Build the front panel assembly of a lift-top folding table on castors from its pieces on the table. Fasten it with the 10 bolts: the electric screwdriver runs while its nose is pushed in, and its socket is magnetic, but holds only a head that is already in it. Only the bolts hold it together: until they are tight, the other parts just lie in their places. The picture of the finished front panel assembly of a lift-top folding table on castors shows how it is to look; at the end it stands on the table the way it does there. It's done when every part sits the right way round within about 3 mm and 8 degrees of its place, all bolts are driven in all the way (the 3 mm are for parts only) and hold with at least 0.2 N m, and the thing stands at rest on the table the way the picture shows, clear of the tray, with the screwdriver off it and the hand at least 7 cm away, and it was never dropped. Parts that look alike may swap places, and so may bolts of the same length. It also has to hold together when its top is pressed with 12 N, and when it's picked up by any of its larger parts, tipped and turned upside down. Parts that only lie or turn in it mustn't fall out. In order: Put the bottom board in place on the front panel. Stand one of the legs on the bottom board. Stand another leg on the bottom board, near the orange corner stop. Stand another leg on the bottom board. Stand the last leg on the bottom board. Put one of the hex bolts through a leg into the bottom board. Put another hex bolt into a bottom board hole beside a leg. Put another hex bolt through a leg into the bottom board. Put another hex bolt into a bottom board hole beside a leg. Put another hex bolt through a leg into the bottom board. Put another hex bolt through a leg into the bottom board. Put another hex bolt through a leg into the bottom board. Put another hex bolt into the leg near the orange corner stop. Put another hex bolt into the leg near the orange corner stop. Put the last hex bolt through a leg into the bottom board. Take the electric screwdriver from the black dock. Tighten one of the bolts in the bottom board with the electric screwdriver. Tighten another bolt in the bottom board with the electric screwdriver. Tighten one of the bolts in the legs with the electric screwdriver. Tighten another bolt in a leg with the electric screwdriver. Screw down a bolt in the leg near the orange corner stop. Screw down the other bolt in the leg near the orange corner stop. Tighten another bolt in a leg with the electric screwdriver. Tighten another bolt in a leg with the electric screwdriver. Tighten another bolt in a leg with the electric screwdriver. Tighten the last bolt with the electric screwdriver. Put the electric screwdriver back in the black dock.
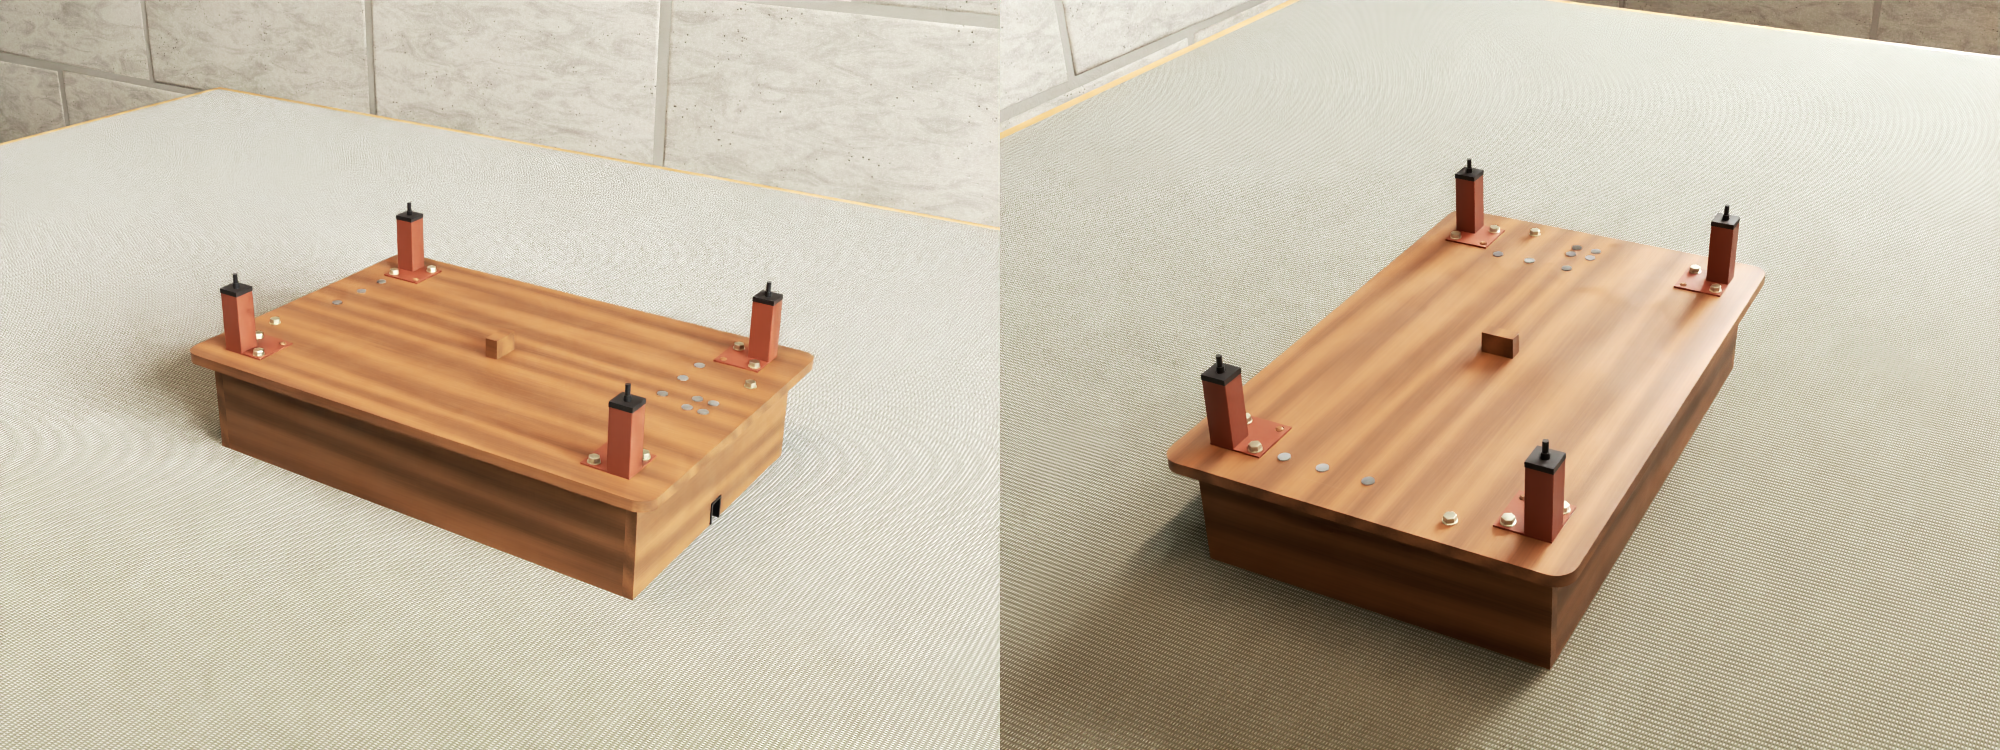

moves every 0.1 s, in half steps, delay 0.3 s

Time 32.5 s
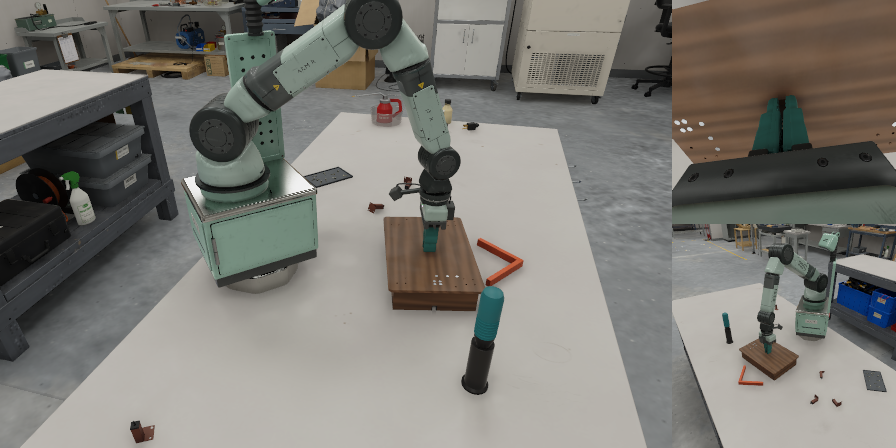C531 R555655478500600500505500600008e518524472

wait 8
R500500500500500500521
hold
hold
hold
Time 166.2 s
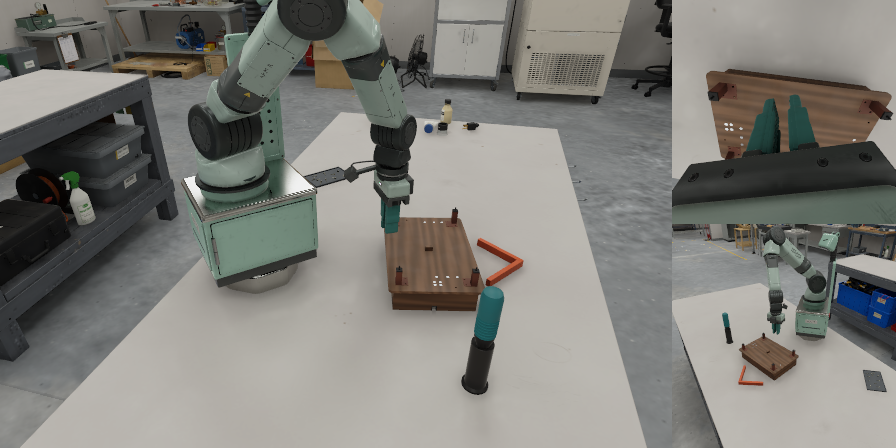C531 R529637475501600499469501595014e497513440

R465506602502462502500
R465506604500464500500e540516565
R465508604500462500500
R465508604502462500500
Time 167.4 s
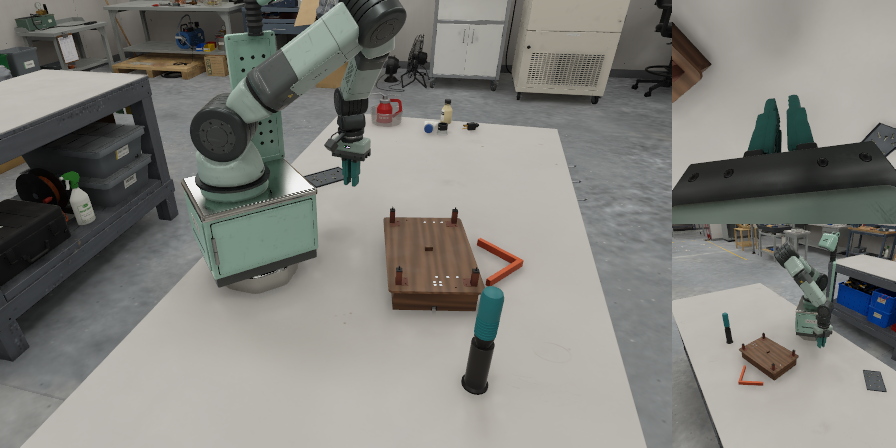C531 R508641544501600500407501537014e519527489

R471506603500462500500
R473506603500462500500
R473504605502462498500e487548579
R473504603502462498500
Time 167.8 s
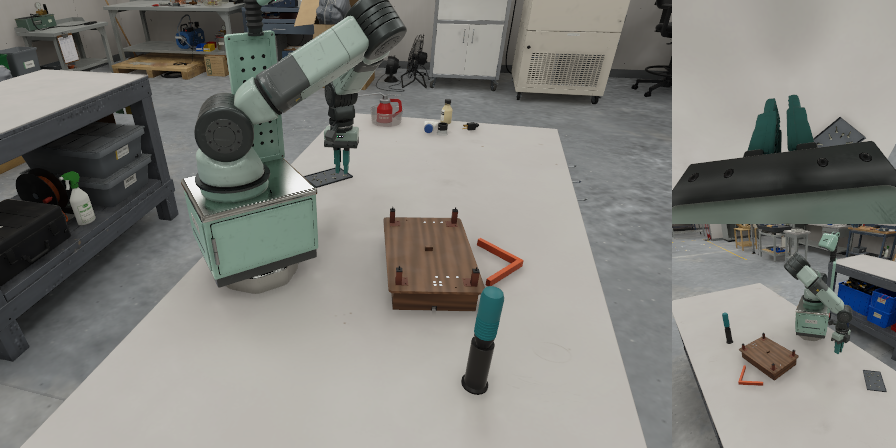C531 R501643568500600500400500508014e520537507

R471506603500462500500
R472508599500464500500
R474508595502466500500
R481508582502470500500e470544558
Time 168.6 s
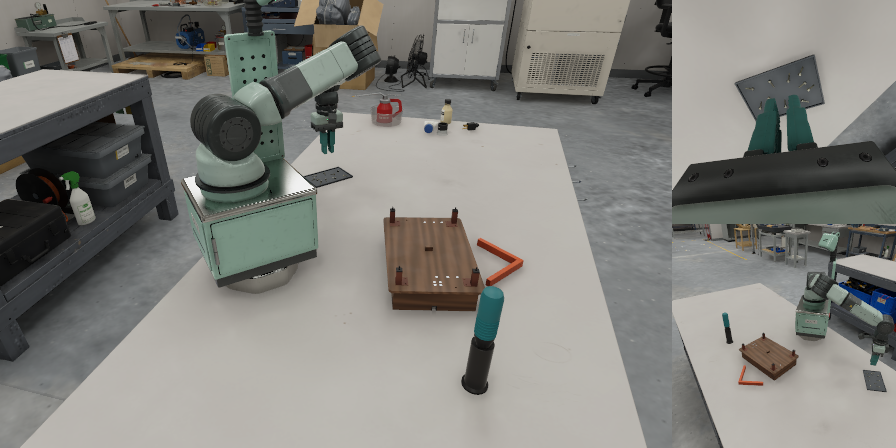C531 R491645609500600500410500457014e511554537

hold
R500500502
hold
hold
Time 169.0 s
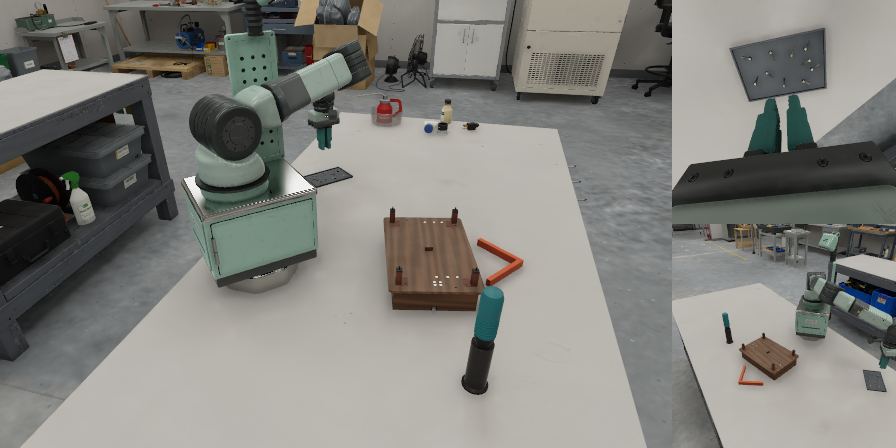C531 R488646618500600500416500446014e507562543

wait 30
R500502498500502500500
R501512492500514500500e507508495
R503526482500528500500
R503542472500542500500
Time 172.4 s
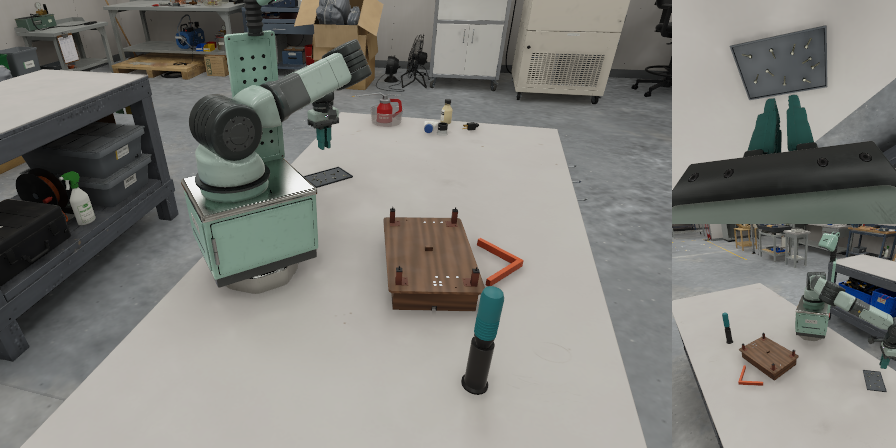C531 R488646618500600500415500447014e507561543

R503552466500554500500
R501552470500546500500
R502548478500532500500e509522495
R500538488500518500500
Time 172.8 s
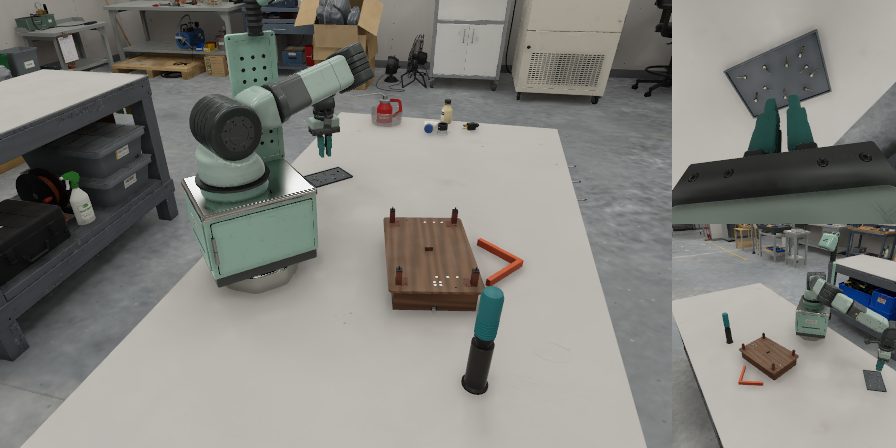C531 R489654613501600501403501475014e509563541

R501526496500506500500
R498516500500502500500
R500508500
hold
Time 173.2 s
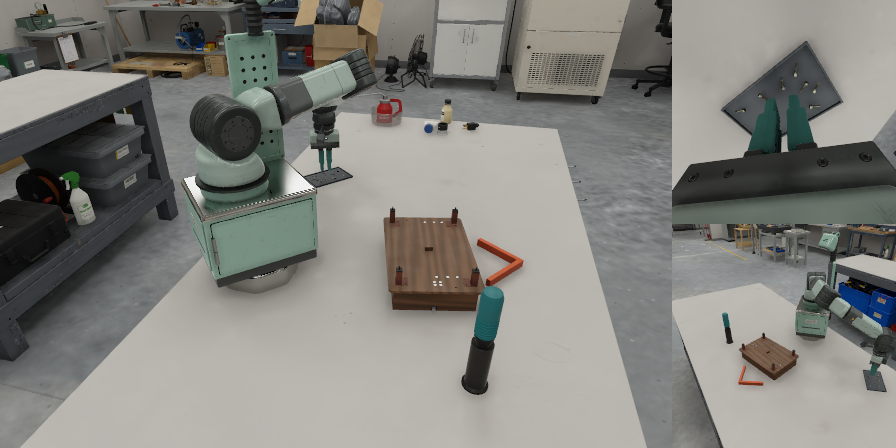C531 R489663610501600500400501491014e511567540

R500502500
hold
hold
hold
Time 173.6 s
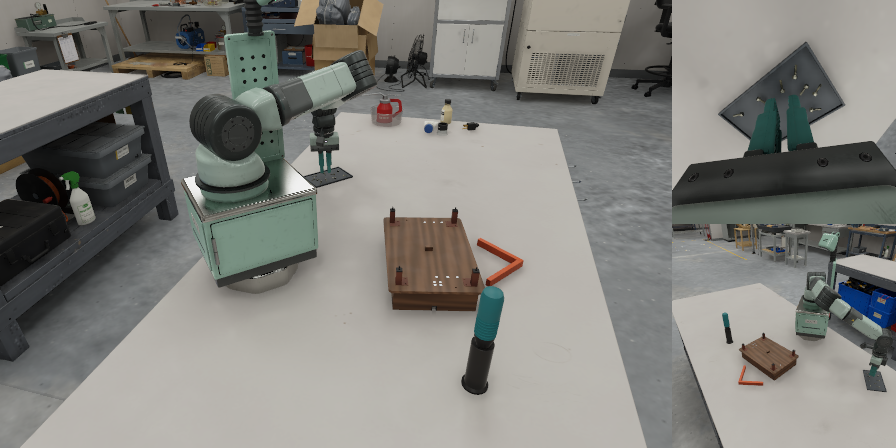C531 R489664610501600500400501491014e510568541

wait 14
R500508500
R500520498
R501526496
R500524498
R500518500
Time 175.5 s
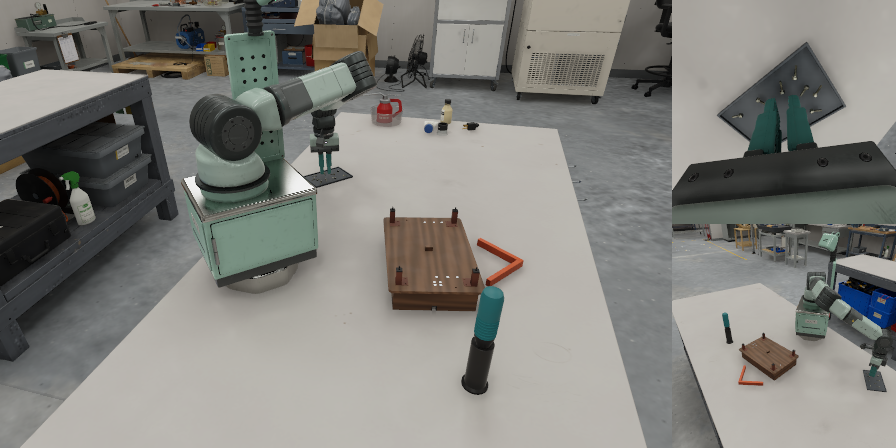C531 R489666610501600500400501491014e510569541

R500514500
R500510500
hold
hold
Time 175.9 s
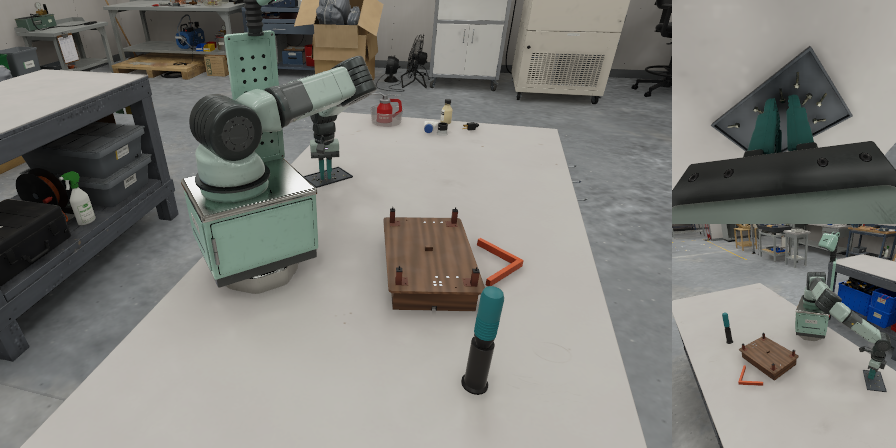C531 R489671609501600500400501491014e510571542

R500500500500500500487
hold
hold
hold
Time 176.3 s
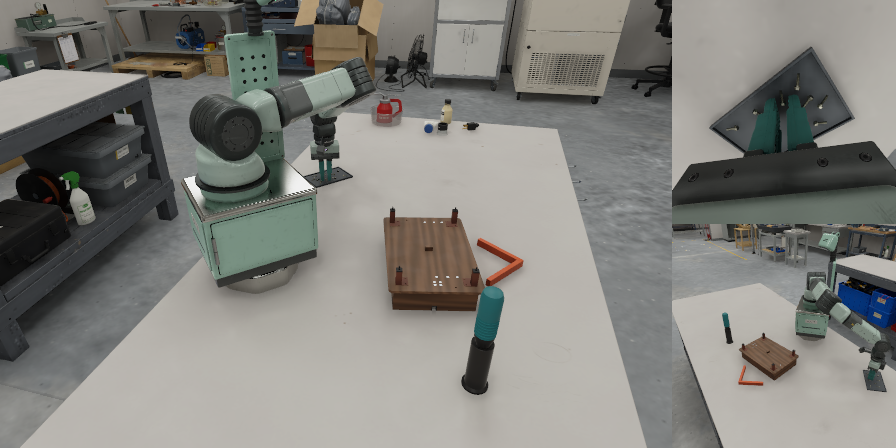C531 R489671609501600500400501491009e510572542

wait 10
R500494500
R500476498500502500500
R506462489500508500500
R519456469500524500500e524462467
R531462446500540500500
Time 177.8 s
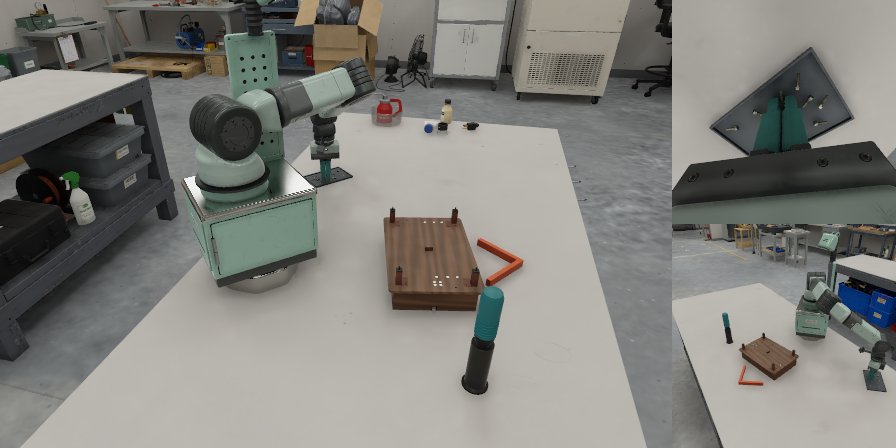C531 R489670609501600500400501491006e510570541

R542480426500556500500
R551498413500568502500e542466432
R554506407498572502500
R552504407498570500500
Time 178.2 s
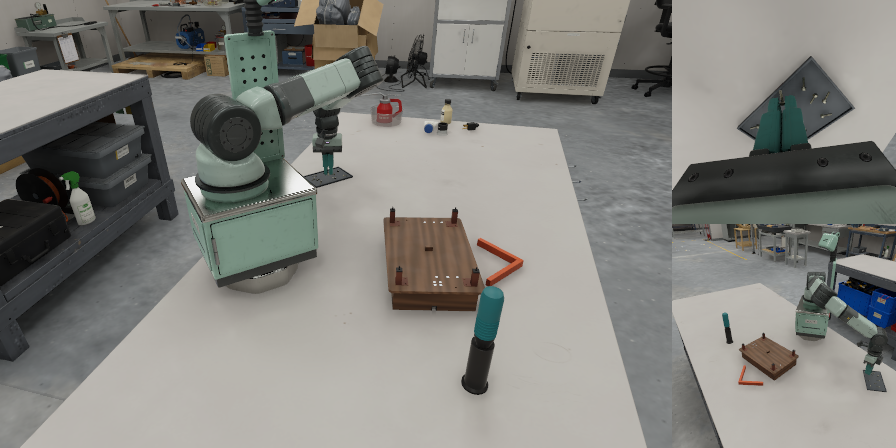C531 R493661601501600501401501514006e516560532

R552504407500570500500e528470428
R551504411500570502500
R551504411500570502500
R551504413500568500500
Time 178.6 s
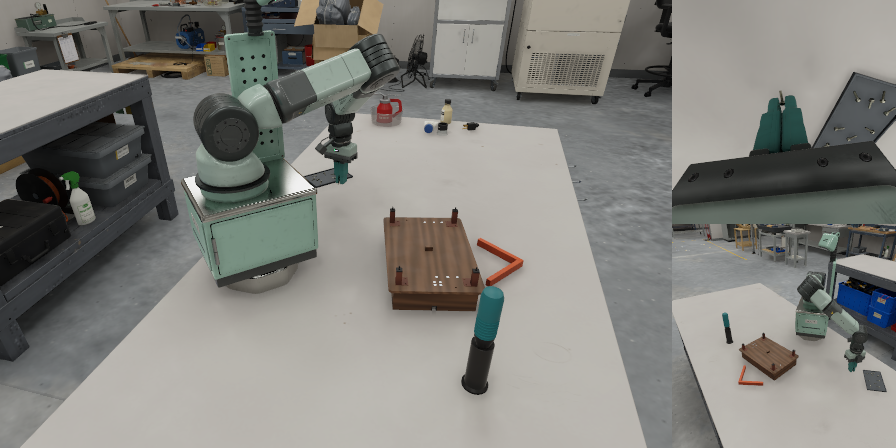C531 R504662583501600500419501558006e522555520

R545502422500560500500e512480439
R540502429498554500500
R532510440498544500500
R525518456500534500500
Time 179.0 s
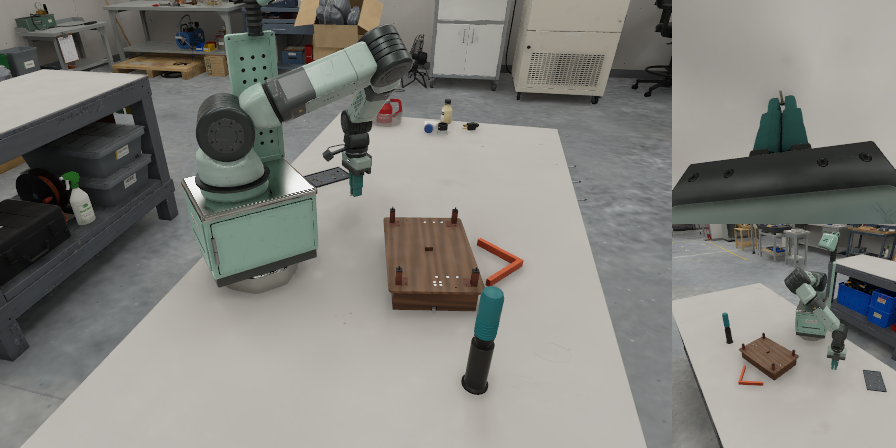C531 R516663561501600500465500594006e527547501

R517528470500522500500
R509532483500512500500
R503528494
R500522498
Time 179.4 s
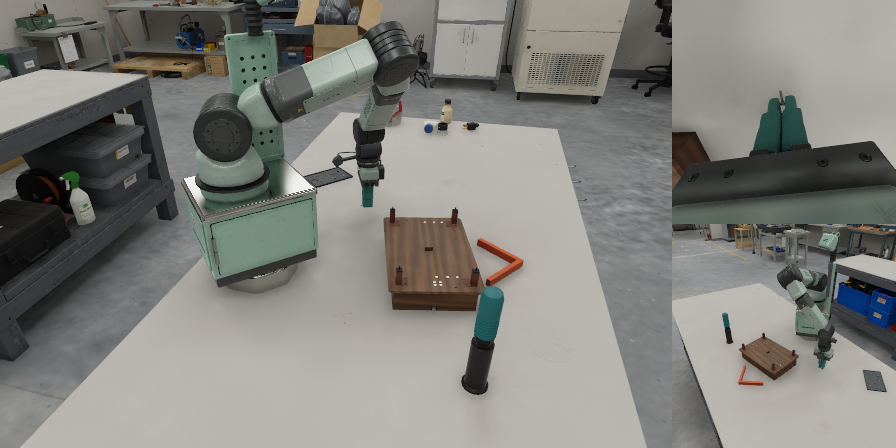C531 R522666549500600500496500600006e528547494

Re504512499
hold
hold
R500500500
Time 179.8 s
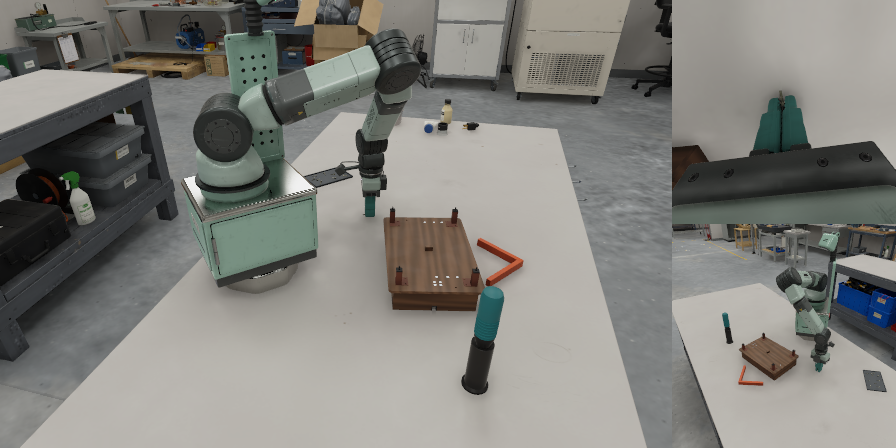C531 R523672547500600500499500600006e529550495

hold
hold
R500500500500502500515
R500500500500502500514
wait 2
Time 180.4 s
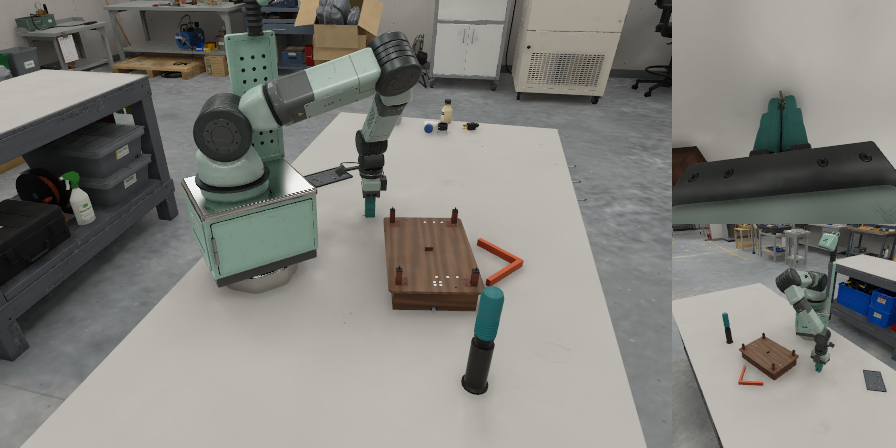C531 R523672547500600500499500600006e530551495

hold
R500496500499500506500
R500490500499498516500
R498488500500500526500
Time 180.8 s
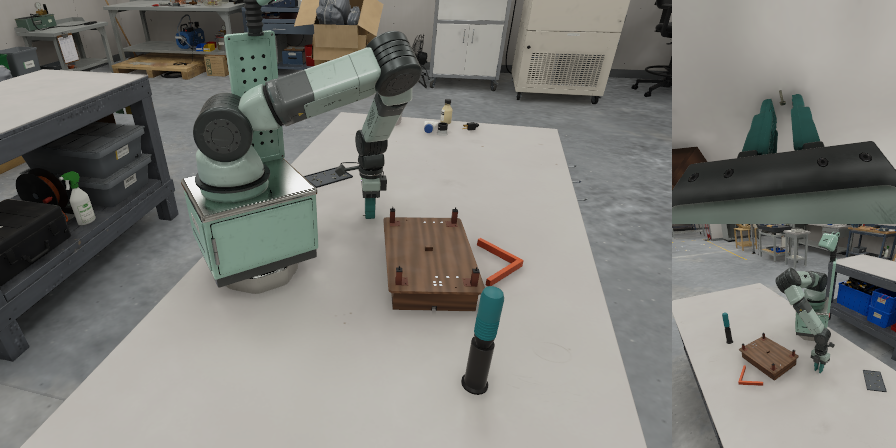C531 R523672547500600500500500600021e530551495

R496488499500500536500
R494490501499500546500
R494490501498500552500
R494492501500498553500e512590476
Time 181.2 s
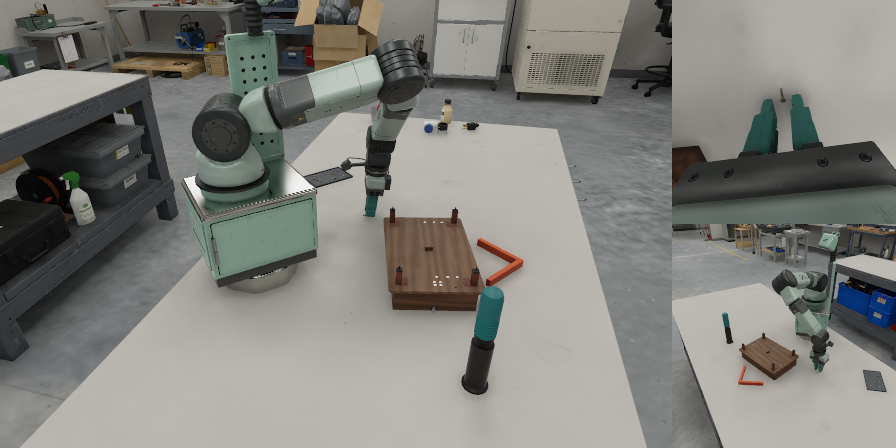C531 R523669547482598499499500600020e532557487

R494494501499500555500
R494496501499500555500
R494496499499500555500
R494500499500498551500
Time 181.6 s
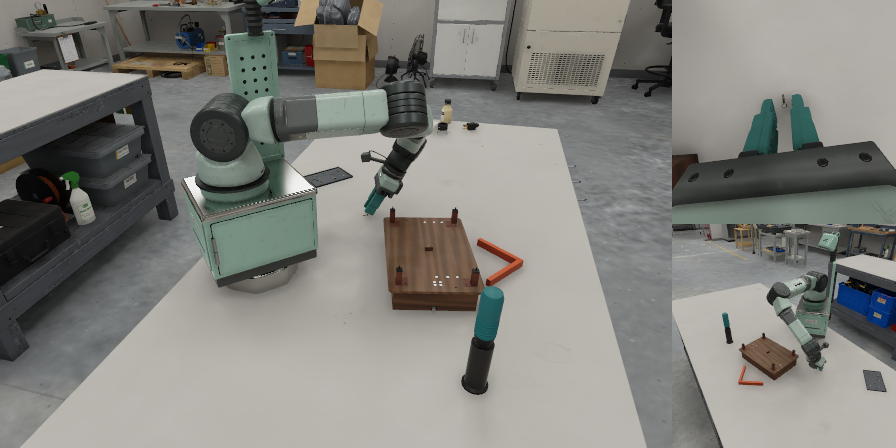C531 R522667547444583499499501600020e535575482

R496502501499498544500
R498504502498500538500
R500506500499500532500
R500506498498498524500
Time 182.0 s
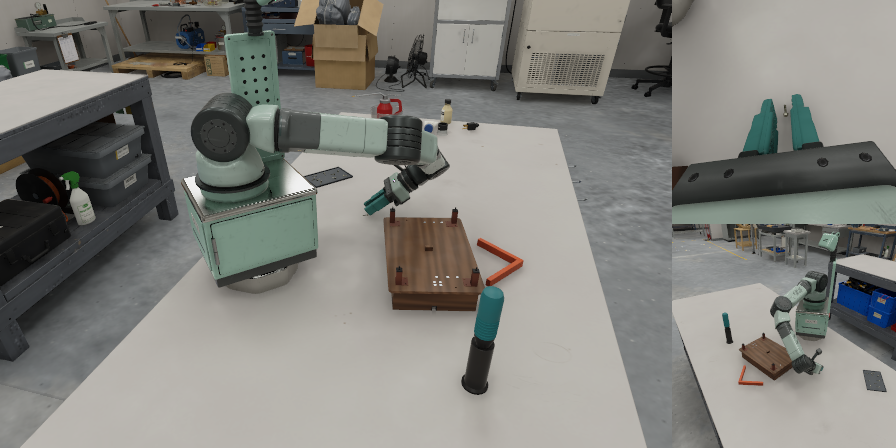C531 R521667547417556499498500600020e533593488

R500504500497498516500
R500502500498500510500
Re496504512
R500502500500500502500
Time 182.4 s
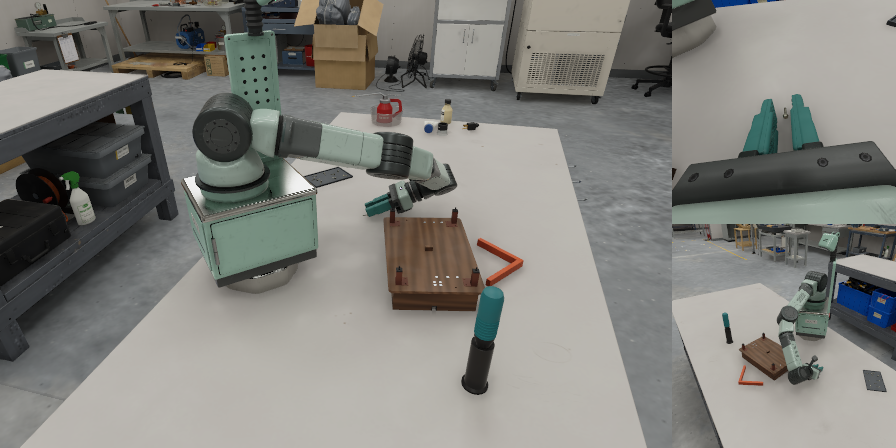C531 R521667547408539498498500600020e530603495

R500502500500500502500
hold
hold
hold
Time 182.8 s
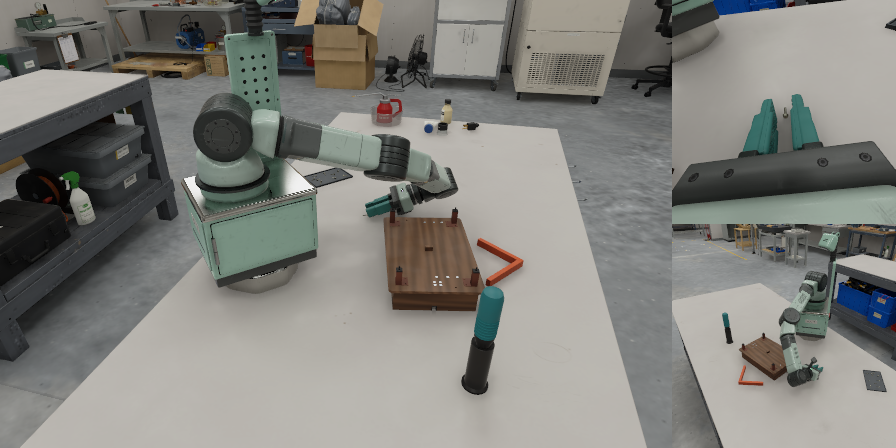C531 R521668547407536498498500600020e529604497

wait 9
R498500500
R494502499
R494504499
R496504499
R498504500
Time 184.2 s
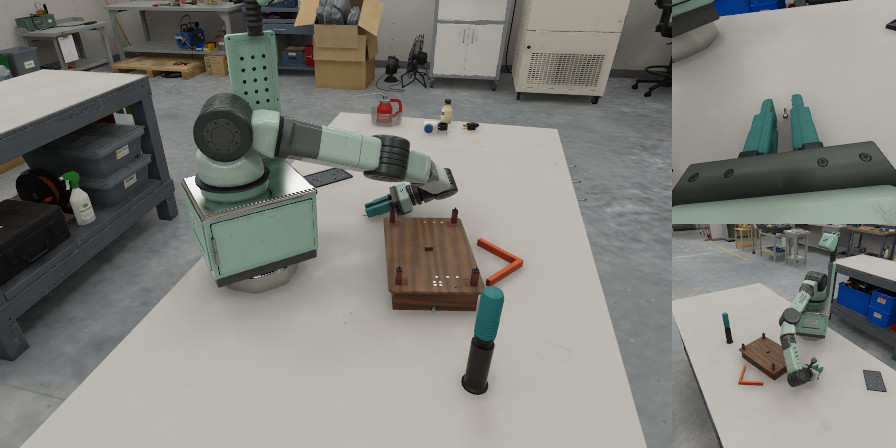C531 R520668547407536498498500600020e529604496

hold
R500502500
R500500500
hold
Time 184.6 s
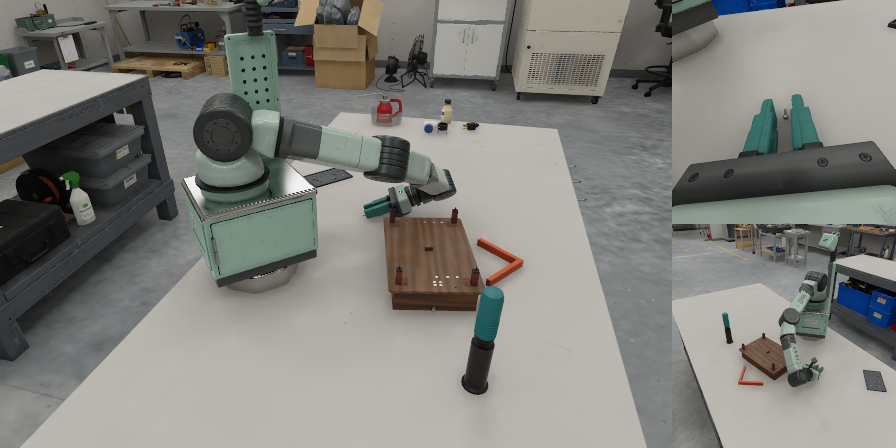C531 R520669547407536498498500600020e529604496

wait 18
R500500500500500500480
hold
hold
hold
hold
hold
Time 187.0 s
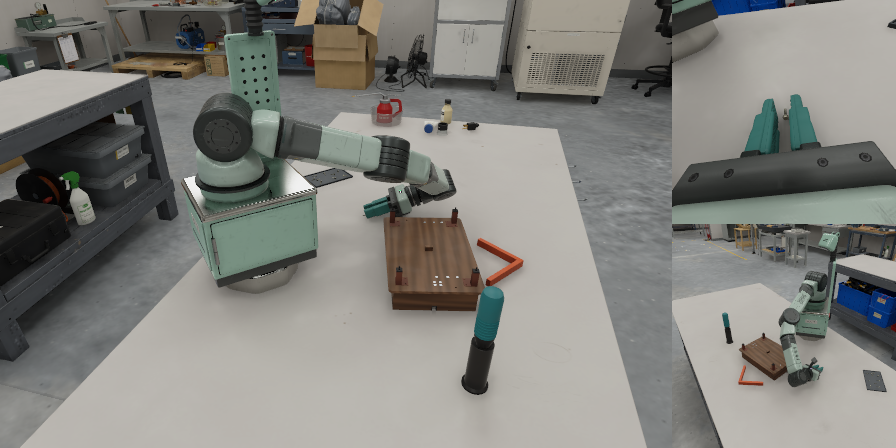C531 R520669547407536498498500600006e529604496

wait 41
R500498500
R500484498
R505466497500500498500
R516448488499502494500
R528434478500506488500
R545436461501508480500
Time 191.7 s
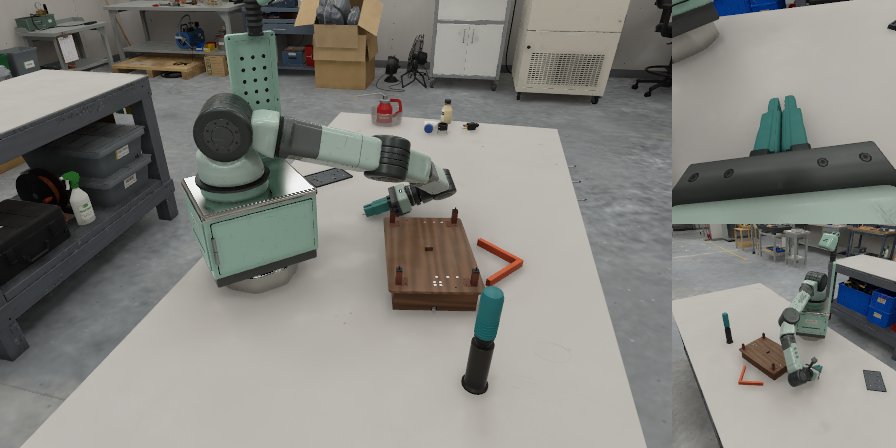C531 R520666547407536498498500600006e530601494

R560448445500508474500e514426427
R568464430497510469500
R565476422498512465500
R562486415498512463500
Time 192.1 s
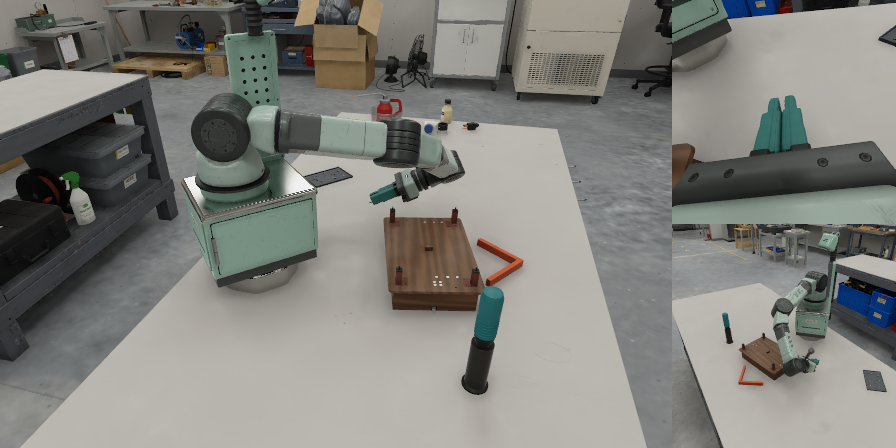C531 R526655542411545501502500600006e534589485

R561492411496512461500e486434413
R558496406494512461500
R554496405494514461500
R551494401492514460500e466436422
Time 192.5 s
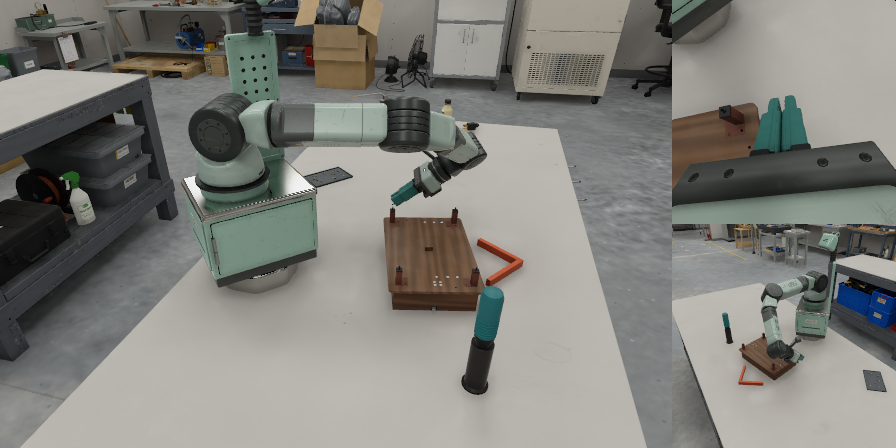C531 R541648522428569508511500599006e533570462

R547492400492512460500
R545490398490512460500
R543488398490512462500e453440440
R539484397490514464500
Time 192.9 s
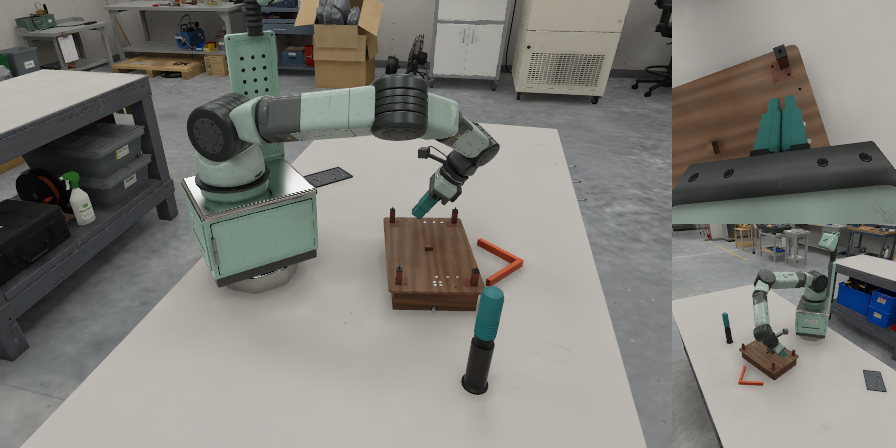C531 R553647501453588510522501598006e526556445

R533482398488514464500
R527486395486512463500e446446457
R522490390488512464500
R512498399487512467500
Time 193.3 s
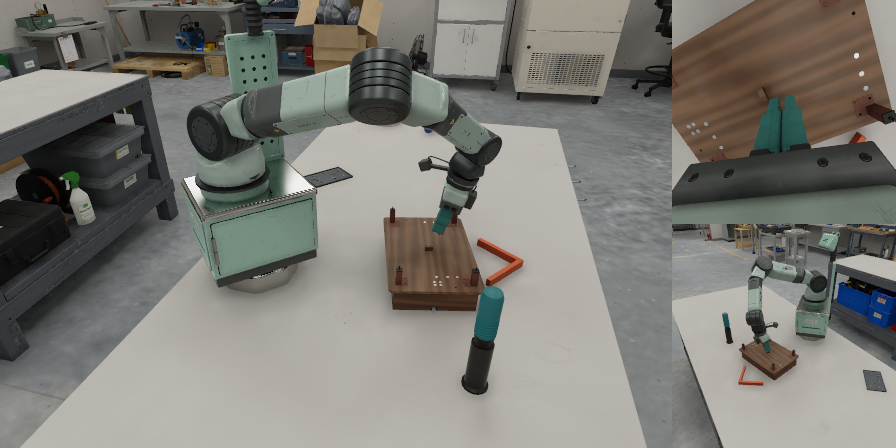C531 R562644478481598506532500595006e515542434

R505506406486510471500
R504520428491506478500
R504534452494504487500e496508487
R504538474497504493500
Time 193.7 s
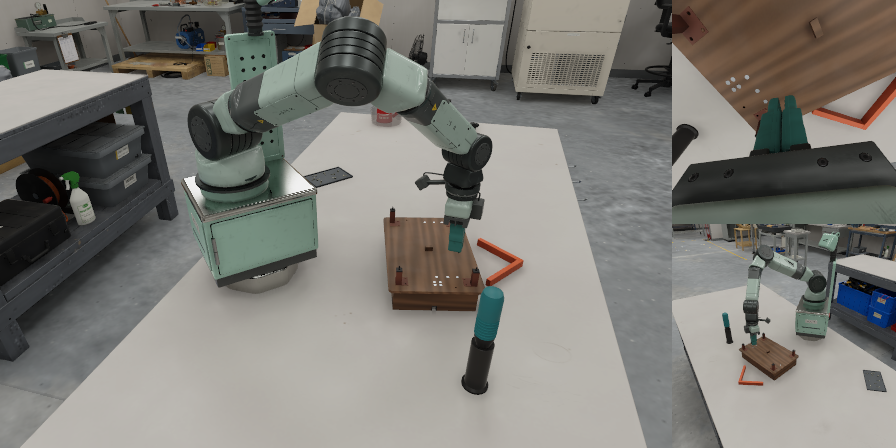C531 R565643455507600496540501592006e504533427

R504530490499502496500
R502518498
R500510498
hold
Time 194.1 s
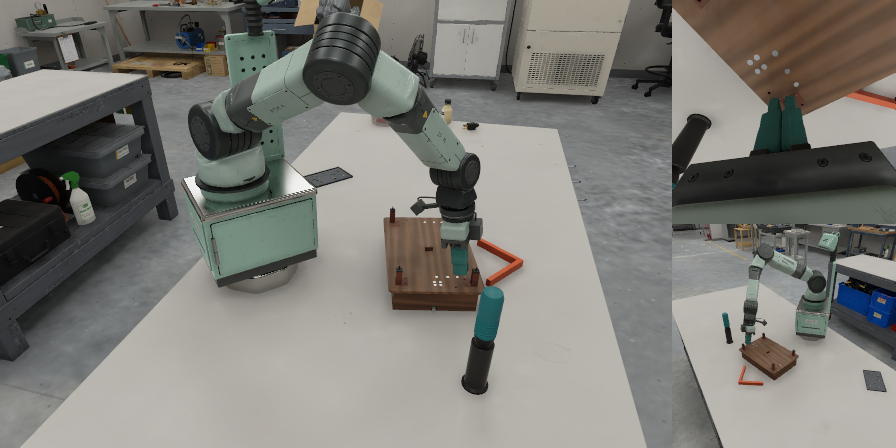C531 R566650446516598492543500590006e505535425

R500502500
hold
R500500500
hold
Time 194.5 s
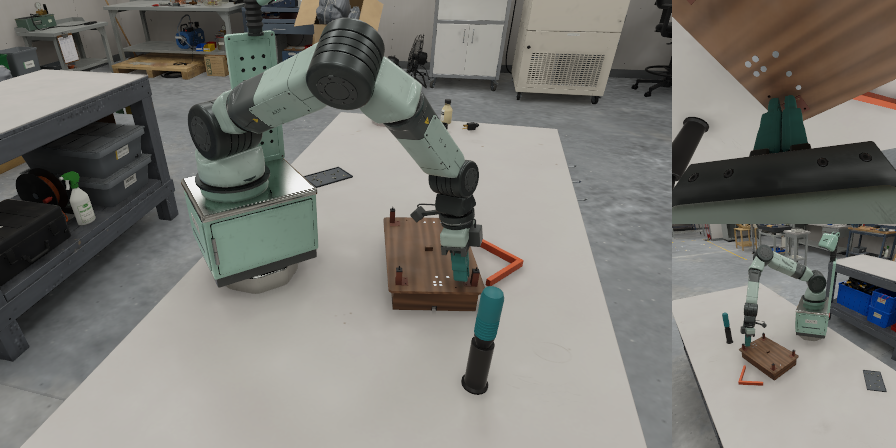C531 R566652446517598492543500590006e505536426

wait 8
R502502500
R504504501
R502504500
R500504500
R500504500
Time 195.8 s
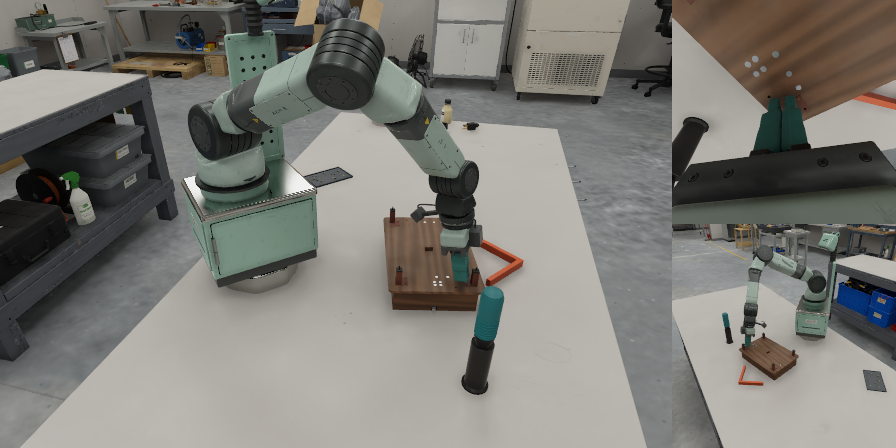C531 R567652446517598492543500590006e506536426

R500504500
hold
R500502500
R500502500
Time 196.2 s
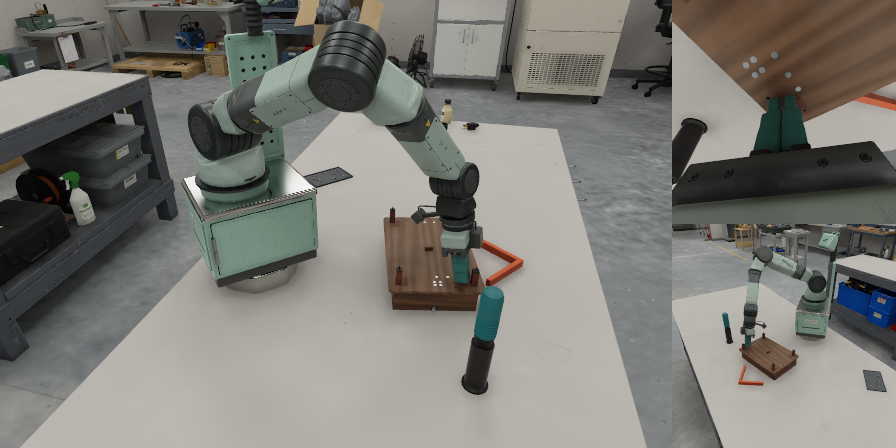C531 R567653446517598492543500590006e506537426

R500504500
R500504500
R500500500
hold
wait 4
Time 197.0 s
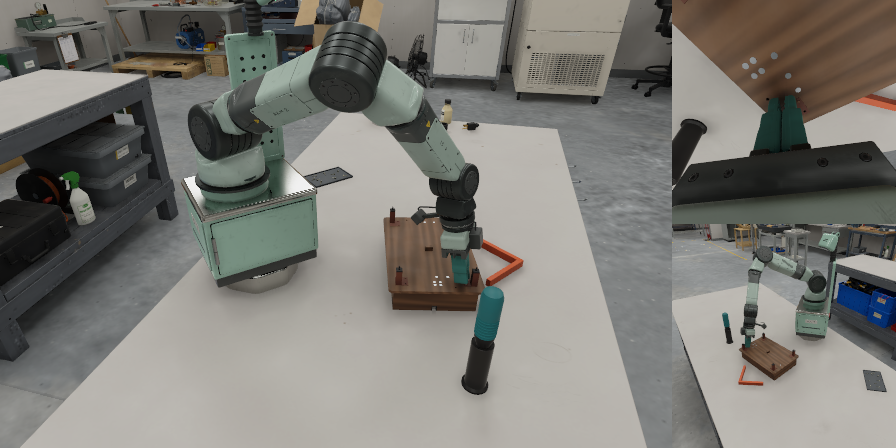C531 R567653446517598492543500590006e506537426

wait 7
R500502500
hold
R500504500
hold
hold
hold
R500502498
hold
hold
R502504500
hold
hold
R500502502
hold
hold
R498504502
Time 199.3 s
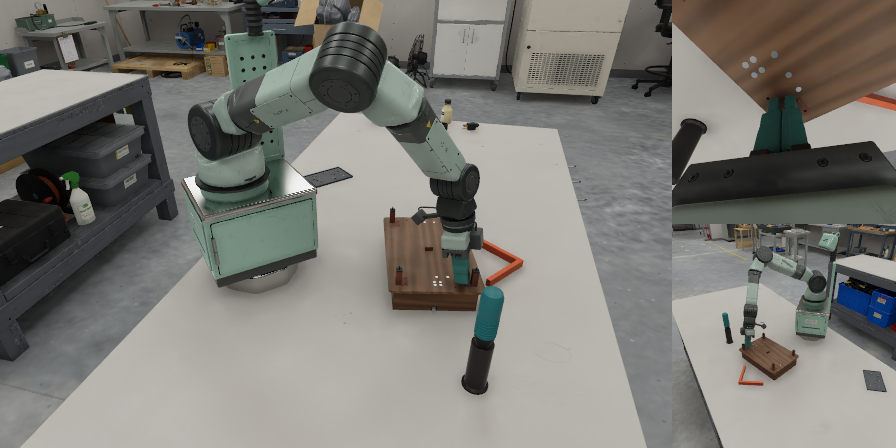C531 R567653445517598492543500590006e506537426

hold
R498502500
hold
R500504502
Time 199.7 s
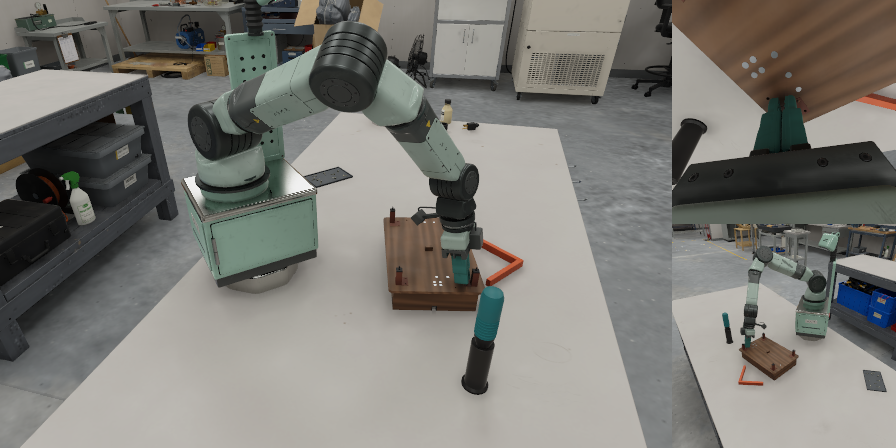C531 R567654445518598491543500590006e506537426

hold
hold
R500502500
hold
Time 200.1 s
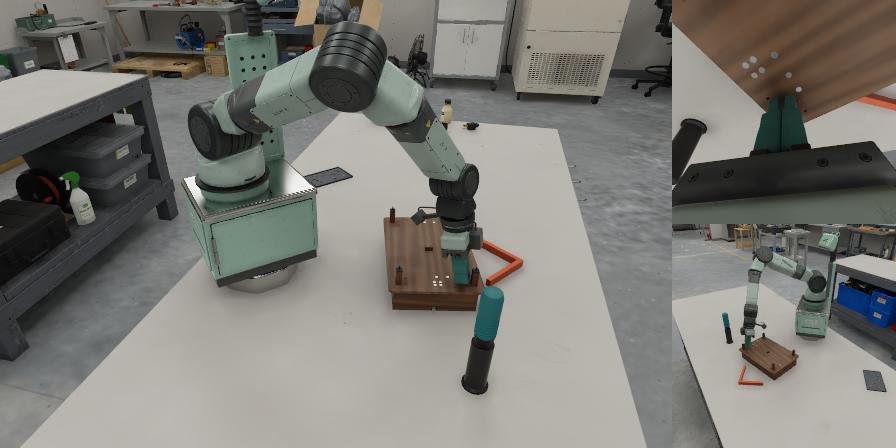C531 R567653445517598491543500590006e506537426

hold
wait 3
Re540438618
hold
hold
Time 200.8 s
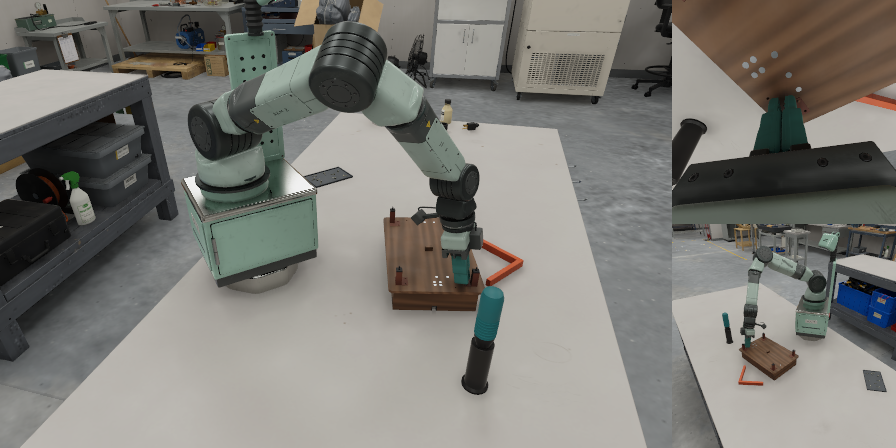C531 R567653445517598492543500590006e506537426

R502502498
hold
hold
hold
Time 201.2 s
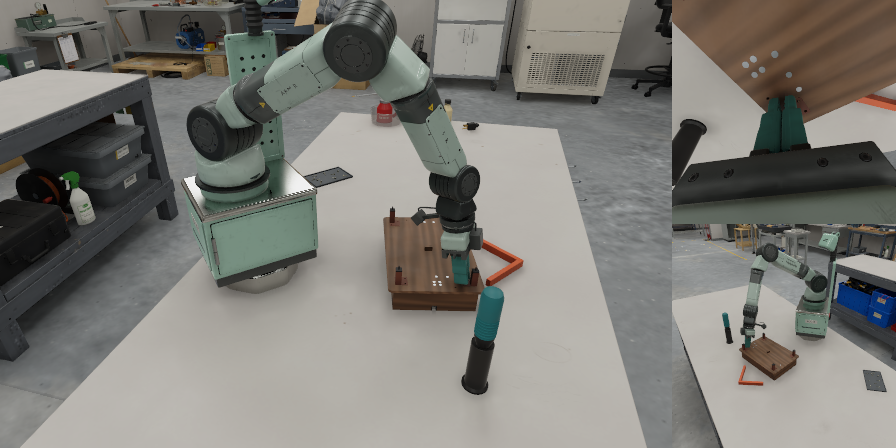C531 R567654445517598492543500590006e511529440

hold
hold
R500502500
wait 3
R498502498
hold
R500502498
hold
R502500500
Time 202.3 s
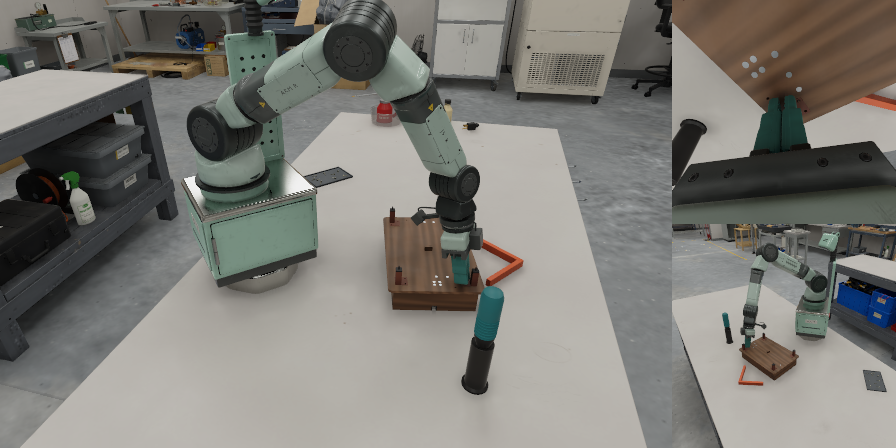C531 R567654445517598492543500590006e511529440

R502500502
R502502502
R500504502
hold
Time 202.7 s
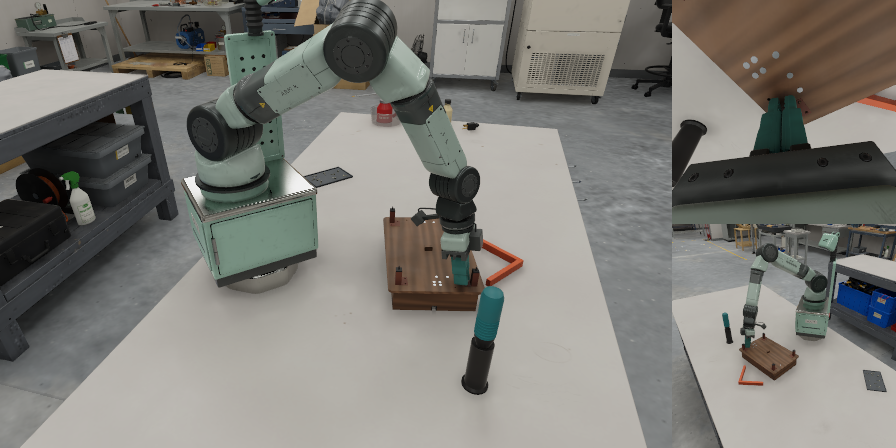C531 R567654445517598492543500590006e512530440

R498502500
R498502500
R498504500
R500504500
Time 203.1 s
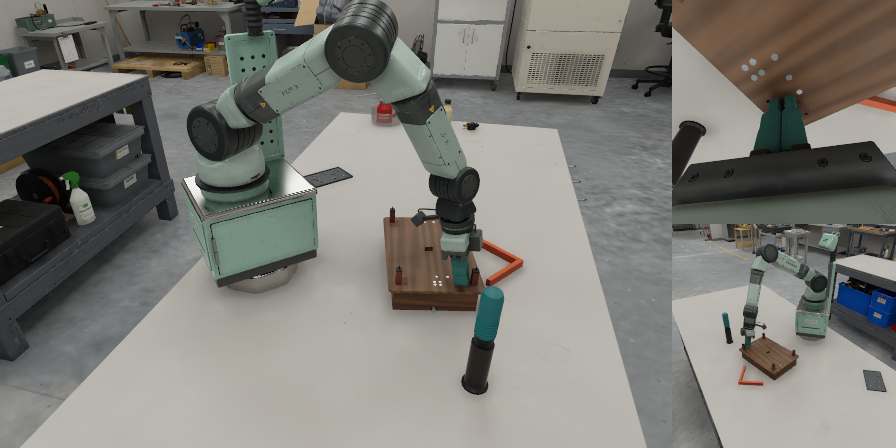C531 R567655446517598492543500590006e512530441

R500504498
hold
hold
hold
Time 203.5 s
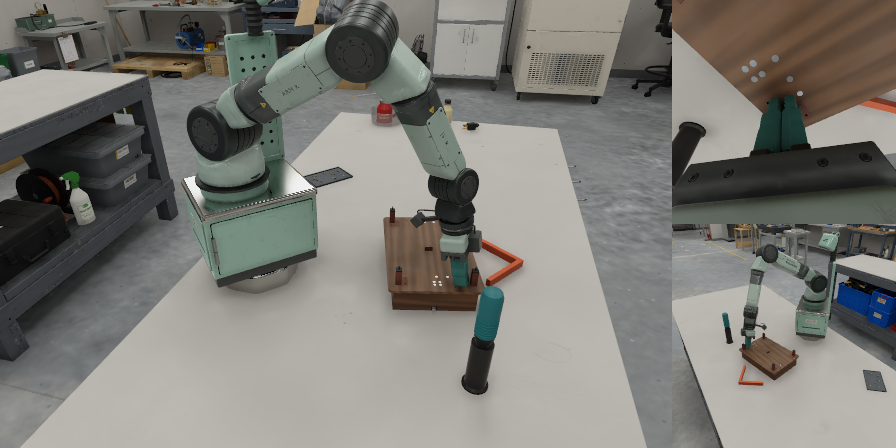C531 R567655446517598492543500590006e512530441

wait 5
Re523484573
hold
hold
R500504500
